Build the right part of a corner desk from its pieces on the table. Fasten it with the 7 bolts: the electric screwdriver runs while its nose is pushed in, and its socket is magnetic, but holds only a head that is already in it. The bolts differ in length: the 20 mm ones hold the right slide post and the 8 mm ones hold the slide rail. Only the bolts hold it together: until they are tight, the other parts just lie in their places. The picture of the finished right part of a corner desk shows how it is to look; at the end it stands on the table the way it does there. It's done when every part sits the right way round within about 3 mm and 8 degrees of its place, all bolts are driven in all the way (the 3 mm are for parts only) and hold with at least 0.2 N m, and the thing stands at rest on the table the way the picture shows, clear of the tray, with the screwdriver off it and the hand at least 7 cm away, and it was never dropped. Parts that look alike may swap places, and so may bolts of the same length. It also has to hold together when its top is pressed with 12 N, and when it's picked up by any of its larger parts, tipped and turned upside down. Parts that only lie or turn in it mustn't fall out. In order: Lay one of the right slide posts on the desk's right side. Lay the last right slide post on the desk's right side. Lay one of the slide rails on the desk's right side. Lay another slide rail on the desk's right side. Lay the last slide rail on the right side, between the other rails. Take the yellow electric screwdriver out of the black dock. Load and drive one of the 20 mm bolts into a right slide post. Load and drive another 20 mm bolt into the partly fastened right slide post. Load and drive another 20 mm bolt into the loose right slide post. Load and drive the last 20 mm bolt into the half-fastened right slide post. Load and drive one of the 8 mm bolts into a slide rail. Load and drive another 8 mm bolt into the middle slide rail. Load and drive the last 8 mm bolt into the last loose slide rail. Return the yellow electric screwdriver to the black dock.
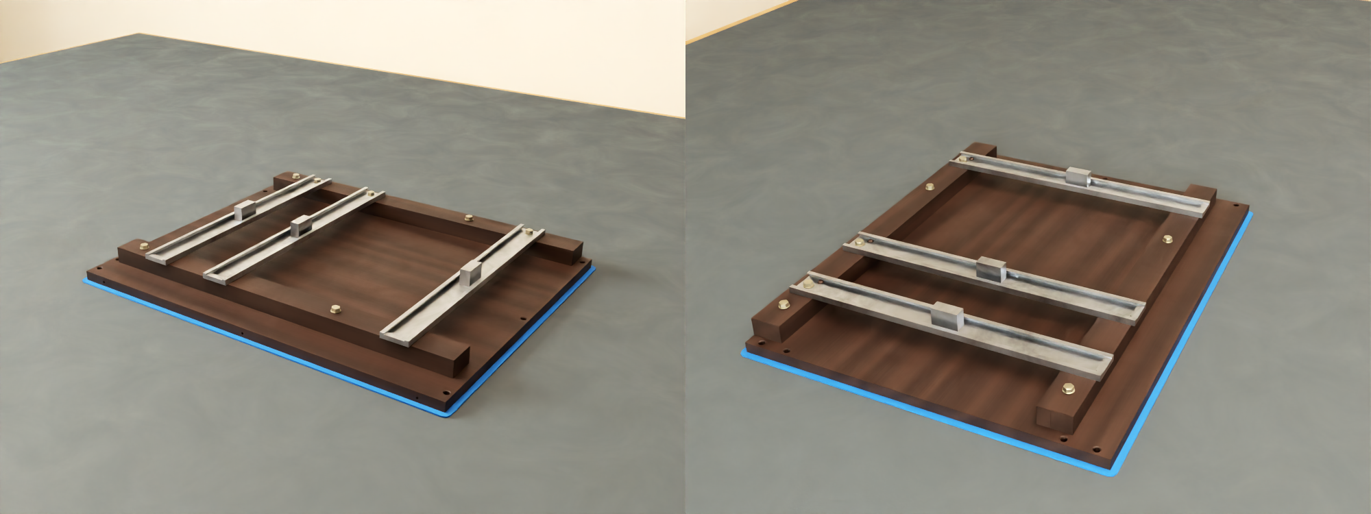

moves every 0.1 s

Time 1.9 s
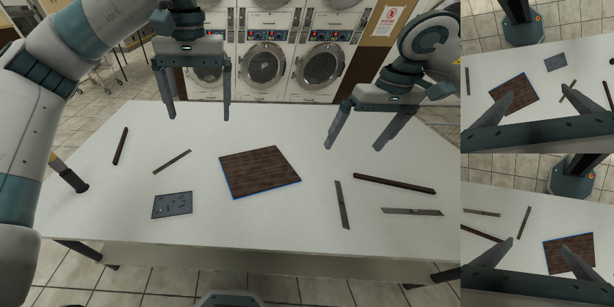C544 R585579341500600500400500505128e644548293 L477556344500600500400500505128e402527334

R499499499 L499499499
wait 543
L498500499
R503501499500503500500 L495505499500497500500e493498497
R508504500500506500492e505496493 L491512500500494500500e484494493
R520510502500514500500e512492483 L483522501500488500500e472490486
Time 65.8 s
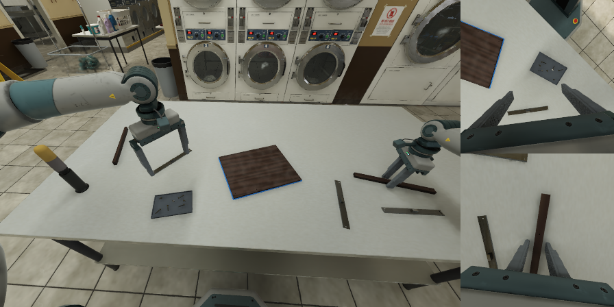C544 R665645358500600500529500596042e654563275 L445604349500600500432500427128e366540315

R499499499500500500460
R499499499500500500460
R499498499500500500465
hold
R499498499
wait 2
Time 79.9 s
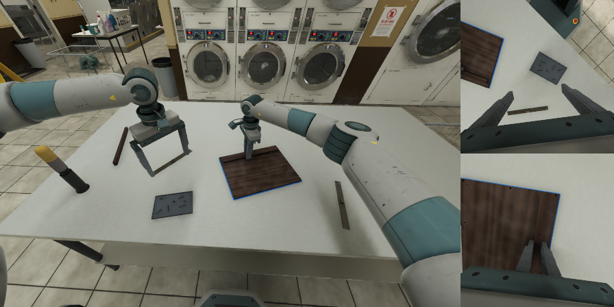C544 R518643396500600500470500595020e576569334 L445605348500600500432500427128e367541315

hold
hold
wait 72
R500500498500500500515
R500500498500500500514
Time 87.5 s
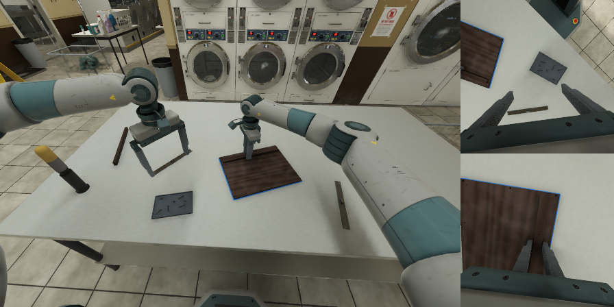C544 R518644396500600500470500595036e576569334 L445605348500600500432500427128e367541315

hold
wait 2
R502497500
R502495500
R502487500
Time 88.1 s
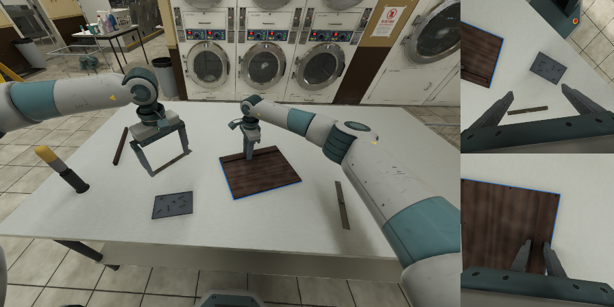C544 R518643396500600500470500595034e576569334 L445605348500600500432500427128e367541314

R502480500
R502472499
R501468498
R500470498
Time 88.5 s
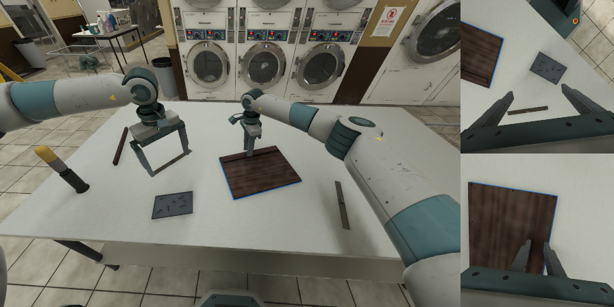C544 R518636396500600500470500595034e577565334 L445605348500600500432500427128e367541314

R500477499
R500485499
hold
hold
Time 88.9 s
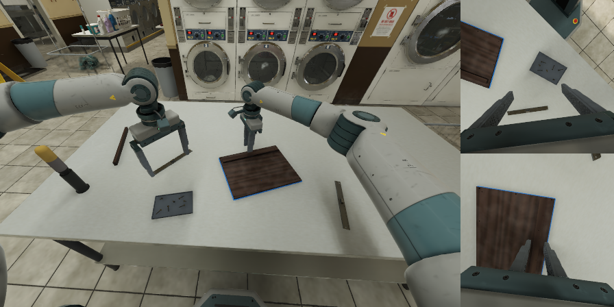C544 R518630396500600500470500595034e577562334 L445605348500600500432500427128e367541315

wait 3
R501499499
hold
B500501500
B502508500
B504522500
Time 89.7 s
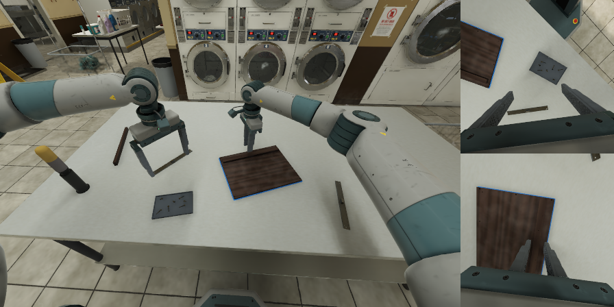C544 R518630396500600500470500595034e576562335 L445605348500600500432500427128e366541315

B507538500
B510550500
B512557500
B512559500
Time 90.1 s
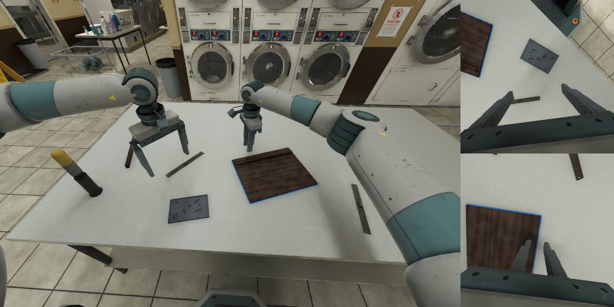C544 R518630396500600500470500595034e576562335 L445606349500600500432500426128e367541315

B510555499
B509545499
B506531500
B503516500
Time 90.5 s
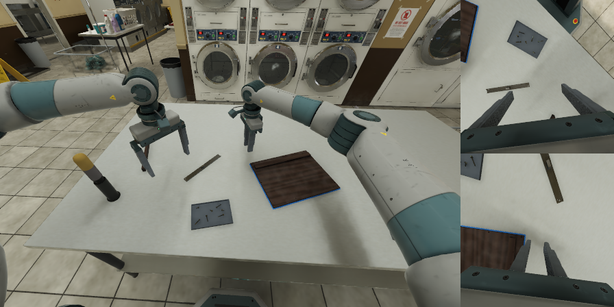C544 R519630396501600500470500595034e579562334 L446606348500600500432500426128e369541314

hold
hold
hold
hold
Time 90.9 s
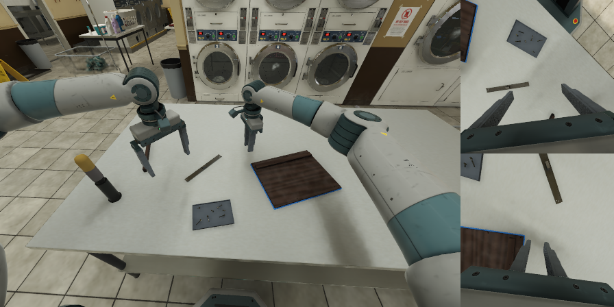C544 R518630396500600500470500595034e577562335 L445605348499600500432500427128e367541315

hold
hold
hold
hold
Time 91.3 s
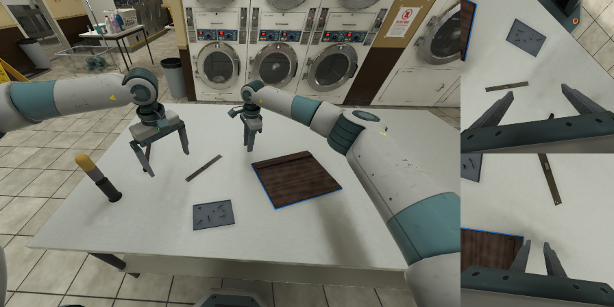C544 R518630396500600500470500595034e577562334 L445606348500600500432500426128e367541314

hold
hold
hold
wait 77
L501498499500500500497
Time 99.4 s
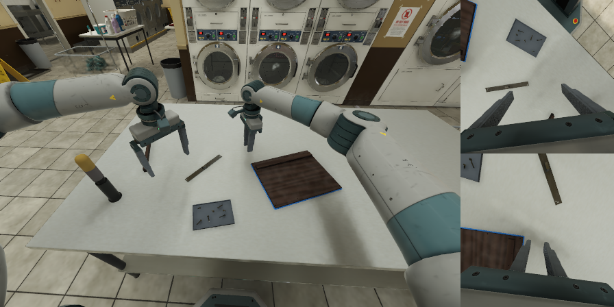C544 R518630396500600500470500595034e577562334 L445605348500600500432500427128e367541314

L499496501500497500500
L496493504500493500491
L492486509500486500500
L489478514500479500488
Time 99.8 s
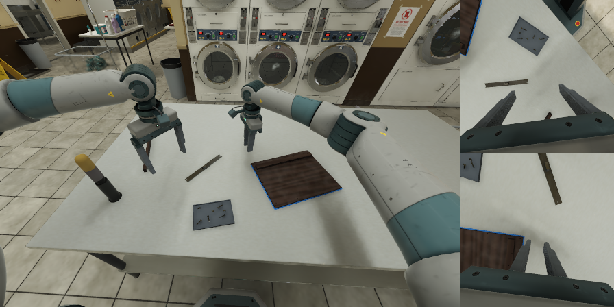C544 R518630396500600500470500595034e577562334 L443603350500600500439500421104e367540314

L485471518500472500500
L481467521500467500489
L479466523500464500500
L478465524500463500488
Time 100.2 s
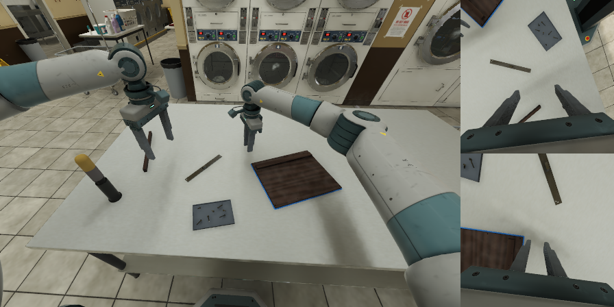C544 R518630396500600500470500595034e577562334 L437593357500600500471500404082e366536312

L478466524500463500500e501482497
L478466524501463501488
L478466524501463501500
L478466525501463501490
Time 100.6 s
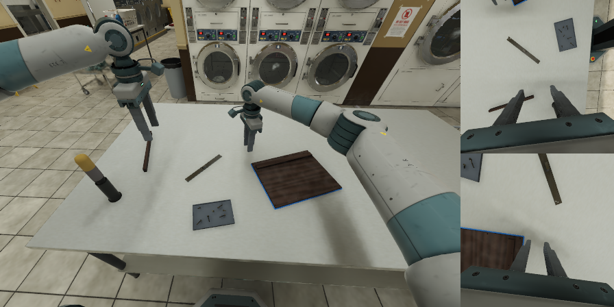C544 R518630396500600500470500595034e577562334 L430583365500600500511500401059e365530311

L478470526500463500500
L478476528500463500496
L476490530500463500500
L474505532500463501500
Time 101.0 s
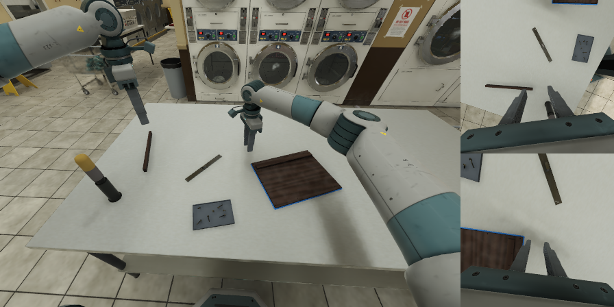C544 R518630396500600500470500595034e577562334 L422576375501600499550499414055e367527312

L472522533501463501500
L471535534501463501500
L470544535501462501500e505518509
L468547536501462501500
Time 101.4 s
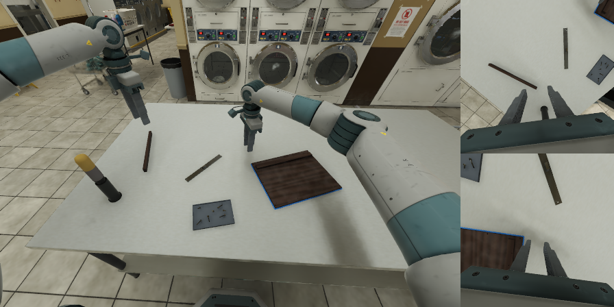C544 R518630396500600500470500595034e577562334 L413587386500600499581499441055e368531314

L469549537501463501500
L469549538501463501500
L469549539501463500500
L469548540501463500500
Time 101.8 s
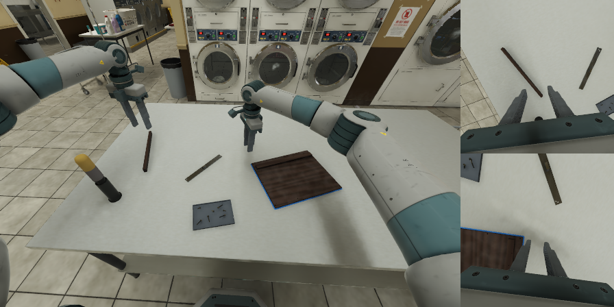C544 R518630396500600500470500595034e577562334 L403603398501600499598499479055e371538318

L469547539501464501500
L471545536501466501500
L476540530501471501500
L481535523501478501500
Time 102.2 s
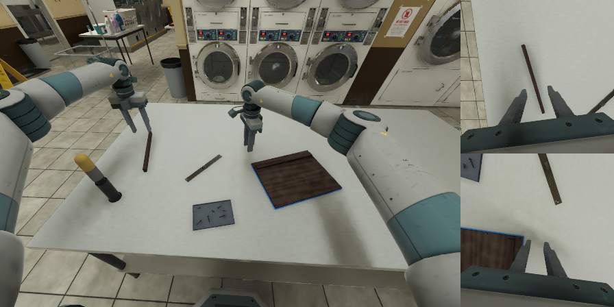C544 R518630396500600500470500595034e577562334 L393617409501600498599499515055e380545324

L488526515502486501500
L494517508502492501500
L498509502
L500503500
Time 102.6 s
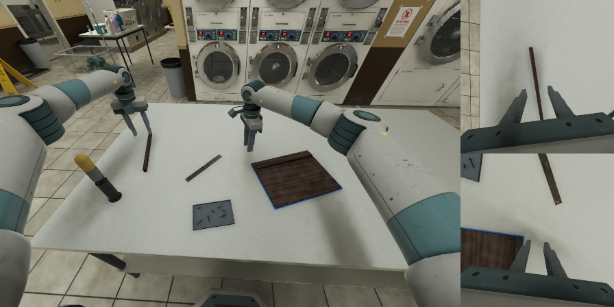C544 R518630396500600500470500595034e577562334 L391623412501600500597499525055e384549327

hold
hold
hold
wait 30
L501501498500500500496
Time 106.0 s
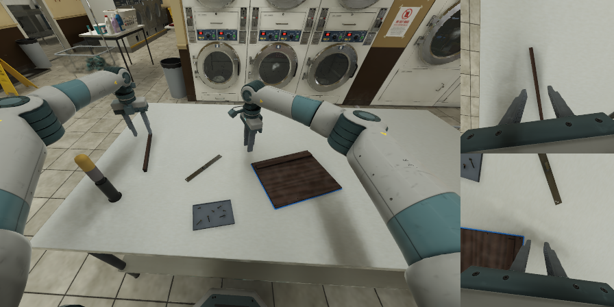C544 R518630396500600500470500595034e577562334 L391623413500600500597500525055e383550327

L500507498
L499518498500500500492
L498531497
L498539497
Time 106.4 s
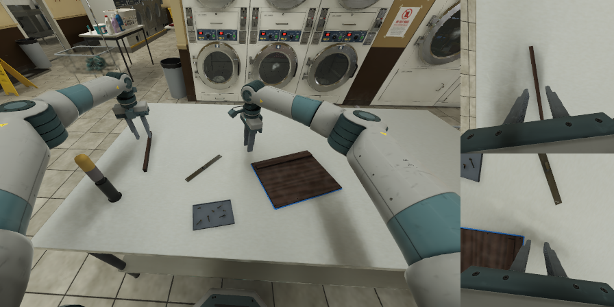C544 R518630396500600500470500595034e577562334 L390630412501600500597500525044e384552327

L499541497
L500537498
L501530499
L501522499500500501503
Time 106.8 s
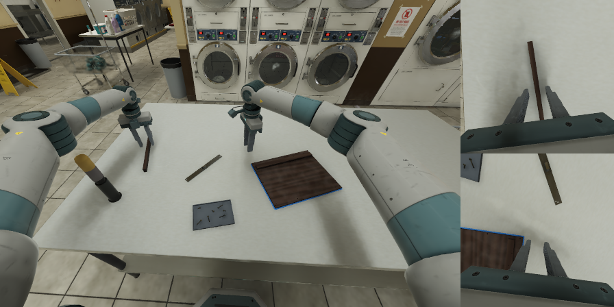C544 R518630396500600500470500595034e577562334 L390642412501600500597500525046e385559327

L501514499
L501507499500500500494
hold
hold
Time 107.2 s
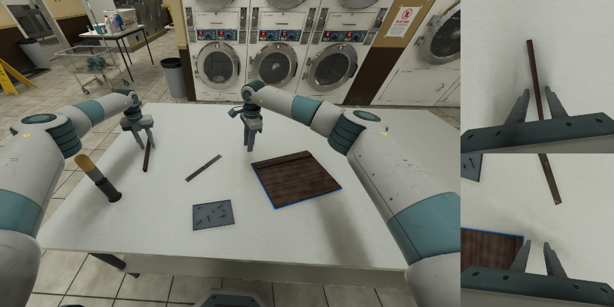C544 R518630396500600500470500595034e577562334 L390645413501600499597500525042e387561328

hold
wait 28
L501498498500500501460
L501498498500500501460
L501498498500500500460
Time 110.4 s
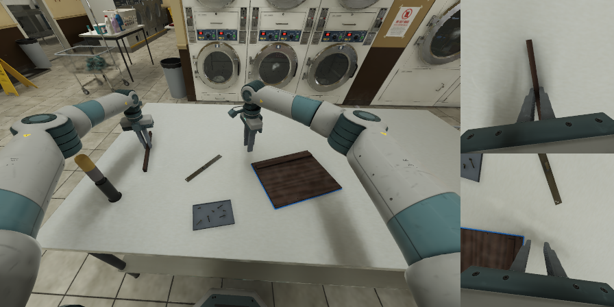C544 R518630396500600500470500595034e577562334 L390645413500600499597500525012e387561328

hold
hold
hold
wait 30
R501498498 L501496498
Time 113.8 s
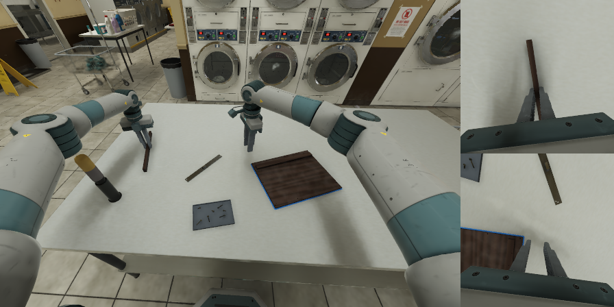C544 R518630396500600500470500595034e577562334 L390645412501600499597500525012e387561328

R501496498499502501500 L501492498
R501492496497504503506 L501485498
R501485494495509505500 L501474498
R500478491492513507500 L502465498501501500500
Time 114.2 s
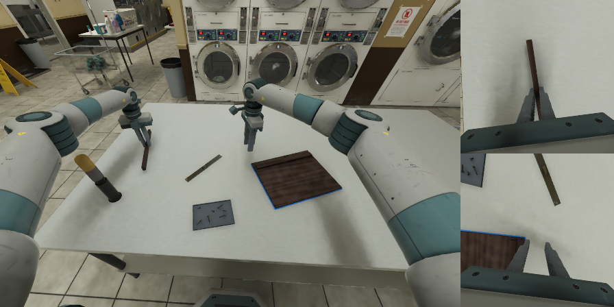C544 R518628395497600497475502597040e578561334 L390640412500600500597500525012e386559328

R499470488489517509500 L505459496501503500500
R499465486487519511500 L512460492502507499500
R499461485485521511500 L523466487504514498500
R500460485484521511505 L535473482506521497500e476484484
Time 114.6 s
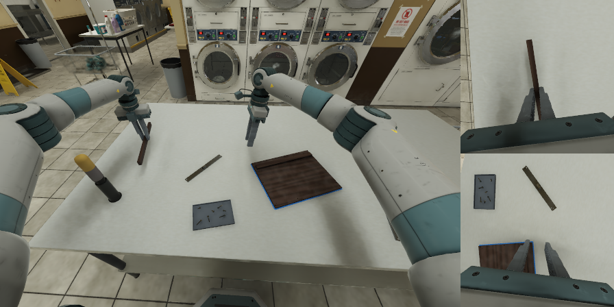C544 R518617391484598485495515599040e580559334 L394629410501600503599498516012e380553325

R500460485482521510500e499492501 L545480478508528497500
R500461485481521509503 L552484475509532497500e476491482
R500463485481521508500e495496502 L556488473510534497500
R499461486480520507503 L558488472511535497500
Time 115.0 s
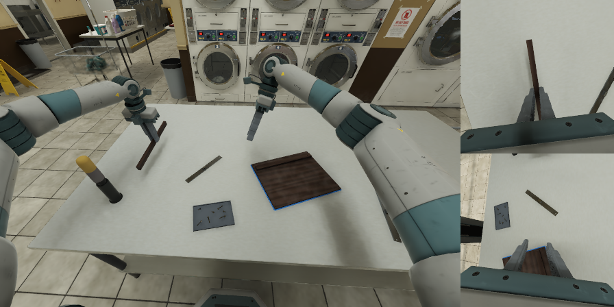C544 R517607387470591471516535592051e581558334 L410626403506599512598496481012e371552318

R499462485480520507500 L559490472512536498500
R500462485479519506503 L560490471512536499500
R501461485478518505500e497487502 L560490471513535500500
R501463485478517504500 L561489471513535501500e497499497
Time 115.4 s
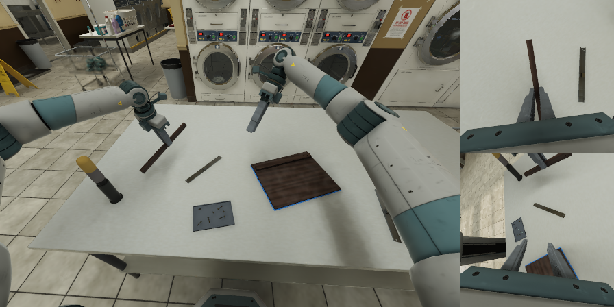C544 R517594383457580459531556577054e581555334 L428623395513597522583501445012e366551314

R498469484480514504500 L559490471514535502500
R495478483484511503500 L558488471514534503500
R491493481489508502500 L558490471515534504500
R488505481493505501504 L558490472516533505500e507499507
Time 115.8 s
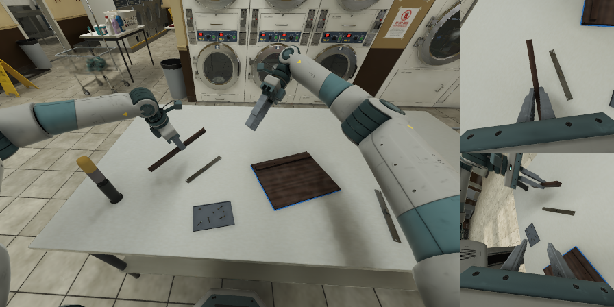C544 R515589378449571452538569562054e583554334 L446621386519593531557516419012e365551314

R486514481 L558488473517533505500
R486519481 L558487473517533506500
R486520482 L559487472517532507500
R487518485 L559488472518532508500e523495519
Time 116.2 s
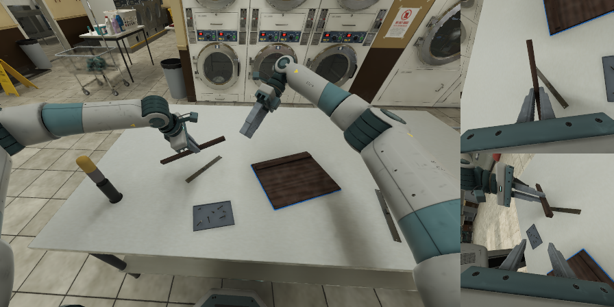C544 R510595372448570451538570560058e587560332 L465617378525588541524535409012e369550317

R490513489e500513500 L559489474519531509500
R493508493 L559489474519530510500e531494523
R496504496500500501503 L559489472519530511500
L559487470520529511500
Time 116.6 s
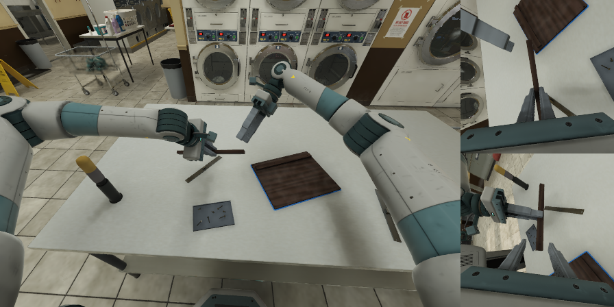C544 R508598371448570451538571560061e587563332 L483614370531582549489554417012e378548323

R500499498500500500496 L560488469521529512500e546492526
R500499498500500500500 L558489470521527512500
L553490473519525512500
L544491477517521510500
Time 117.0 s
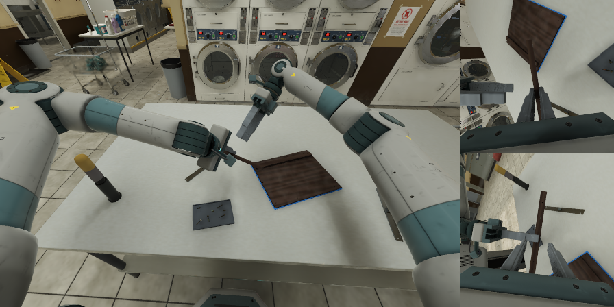C544 R507596370448570450538571560055e587561332 L501608361536574557459567438012e392544332

L532493483513515508500
L521495488509510505500
L511497493
hold
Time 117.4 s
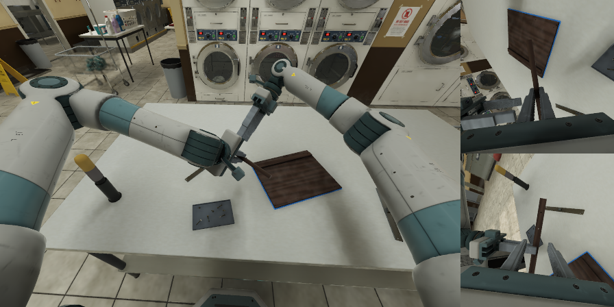C544 R507596370448570450538571560055e587561332 L508607358538571560448570450012e401542335

hold
R500499499
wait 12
L500499499501500501500
hold
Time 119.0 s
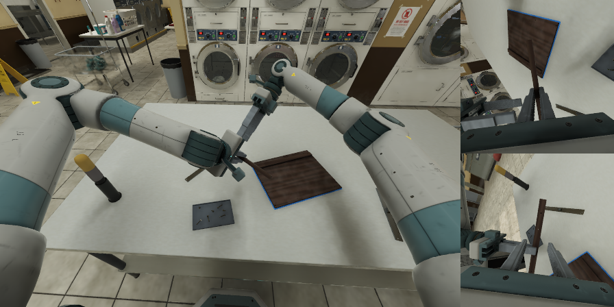C544 R507596371448570450538571560055e587561332 L508607358538571560448570451012e401542336

hold
L500499499500500500500
hold
L500499499
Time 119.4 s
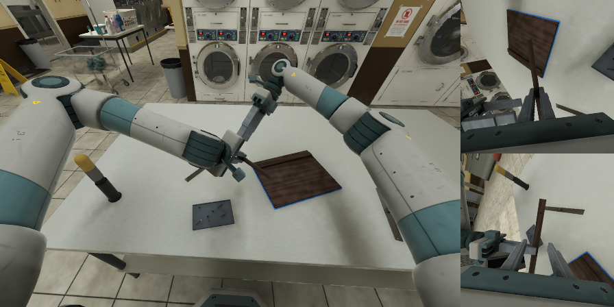C544 R507596371448570450538571560055e587561332 L508607358538571560448570451012e402542336

hold
hold
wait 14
R499500498500500500503
R496502496
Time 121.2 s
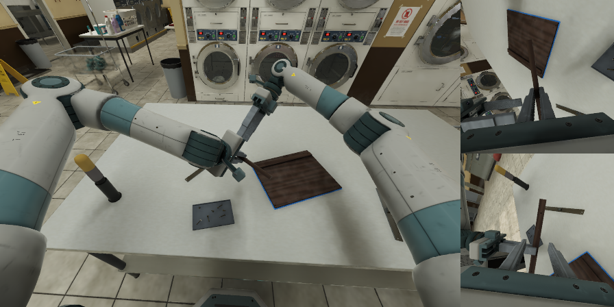C544 R507596370448570450538571559058e587561332 L508607358538571560448570451012e402542336

R492506493500500500488
R488511489
R486515487500501499493
R486517485
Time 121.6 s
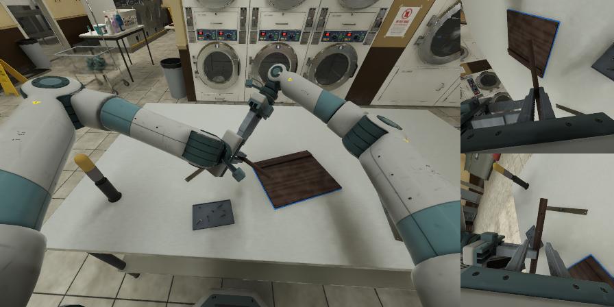C544 R504599368448570451539571559044e587564332 L508607358538571560448570451012e402542336

R487516486
R488514487
R490511489
R493508491
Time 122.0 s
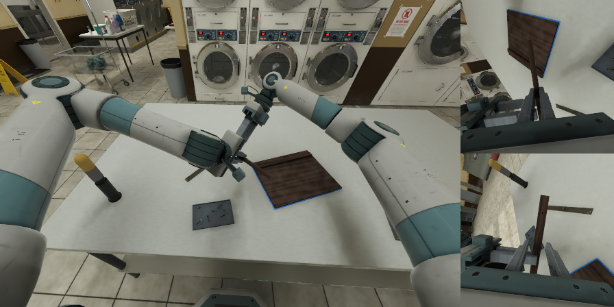C544 R500604364448570451539570559044e587567331 L508607358538571560448570451012e402542336

R496504494
hold
hold
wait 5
R500500499500500500460
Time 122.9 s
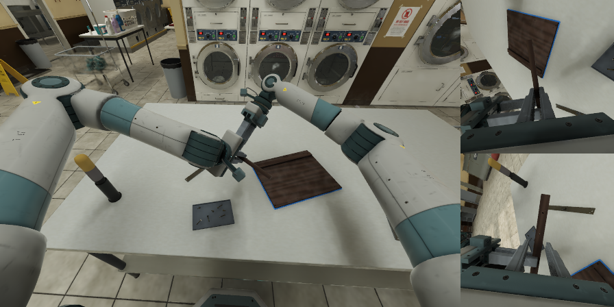C544 R499605363448570451539571559044e588568331 L508607358538571560448570451012e402542336

R500500499500500500460
R500500499500500500469
hold
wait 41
L500499499500500500526
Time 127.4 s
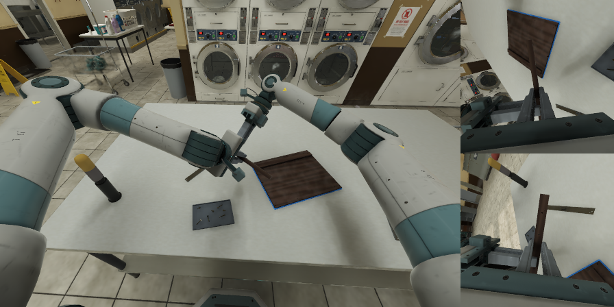C544 R499605363448570451539571559020e588569331 L508607358538571560448570451012e402542336

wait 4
R500498499
hold
hold
L499498498
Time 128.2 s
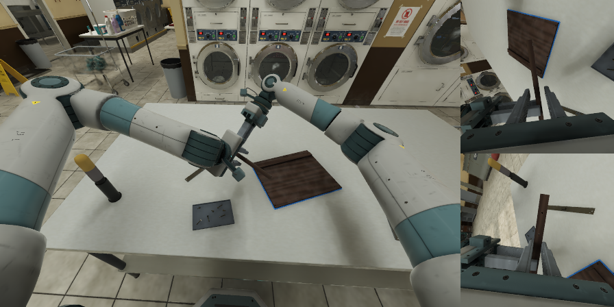C544 R499605363448570451539571559020e588569331 L508607358538571560448570451038e402542336

L497494496
L494488491e495489497
R501500498501500500500 L490480484
R506501497503498500500 L485474478500500501500
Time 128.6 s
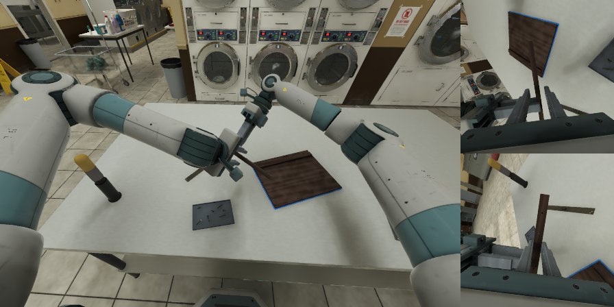C544 R499605363448570451539570559020e588568331 L506603355538571560448570451038e400540335

R514504494506496499500 L479472478498500502500
R525508491510493499500 L474476485494500505500
R539513485515489498500 L469485500488500508500
R551518481519485497500 L465494515483500512500
